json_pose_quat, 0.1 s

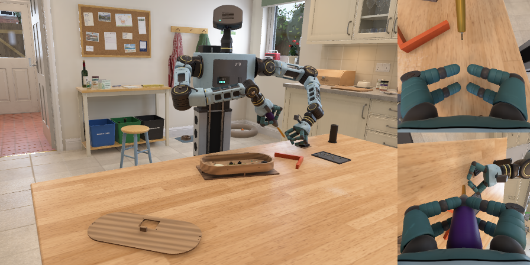R 375 120 922, -11 67 -73, 9 74 67, 6, tips 19 -11 108, 19 11 108, -19 13 108, -19 -13 108. L 355 248 794, 12 -69 -72, -99 -13 -3, 10, tips 19 13 109, 19 -13 109, -19 -13 109, -19 12 109. Base. Camera 1621 -702 1228, -91 32 -25, 33 94 2
{"right": {"position": [0.375, 0.120, 0.922], "rotation": [0.066, -0.021, -0.930, -0.361], "gripper": 0.006, "thumb": [0.019, -0.011, 0.108], "index": [0.019, 0.011, 0.108], "middle": [-0.019, 0.013, 0.108], "ring": [-0.019, -0.013, 0.108]}, "left": {"position": [0.355, 0.248, 0.794], "rotation": [0.235, 0.694, -0.615, 0.292], "gripper": 0.010, "thumb": [0.019, 0.013, 0.109], "index": [0.019, -0.013, 0.109], "middle": [-0.019, -0.013, 0.109], "ring": [-0.019, 0.012, 0.109]}, "base": [0.000, 0.000, 0.000]}

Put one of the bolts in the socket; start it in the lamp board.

{"right": {"position": [0.394, 0.078, 0.945], "rotation": [0.074, -0.075, -0.945, -0.310], "gripper": 0.000, "thumb": [0.019, -0.001, 0.101], "index": [0.019, -0.003, 0.094], "middle": [-0.019, -0.003, 0.095], "ring": [-0.019, 0.003, 0.095]}, "left": {"position": [0.375, 0.262, 0.801], "rotation": [0.177, 0.612, -0.716, 0.285], "gripper": 0.009, "index": [0.019, -0.012, 0.109], "middle": [-0.019, -0.012, 0.109]}}
